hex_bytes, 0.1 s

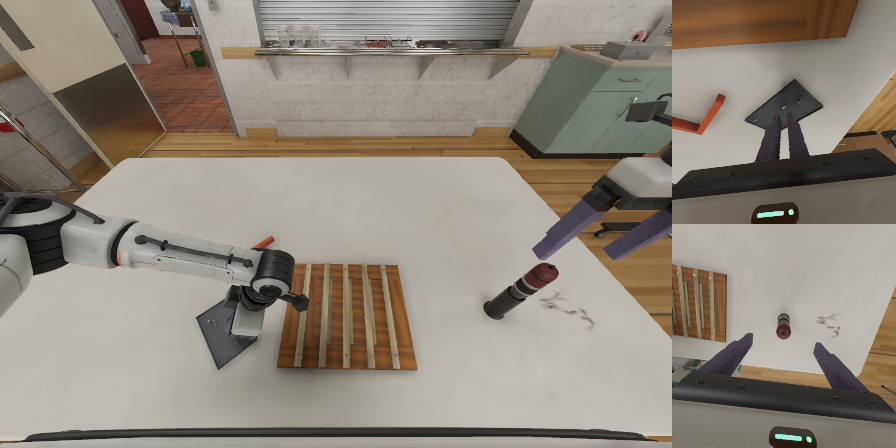R 413 313 221, 0 100 0, 100 0 0, 114. L -244 542 178, -55 83 -3, 7 0 -100, 13. Base. Head 0 48. Camera 588, 0 74 67, 100 0 0

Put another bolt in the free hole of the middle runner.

8008008008008008001C980380D7FE8CC7538E2E6F800800800800800
